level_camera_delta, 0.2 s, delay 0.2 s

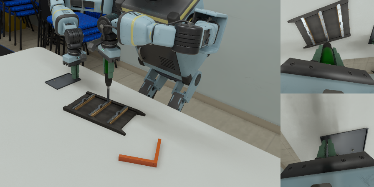R -272 678 1306, 0 100 0, -61 0 -80, 8. L -90 541 1087, 0 100 0, -52 0 85, 31. Base. Camera 1461, 4 50 87, 100 -8 0

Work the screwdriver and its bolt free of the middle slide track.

R515462489500500500501 L500499500500500501469 B500500500
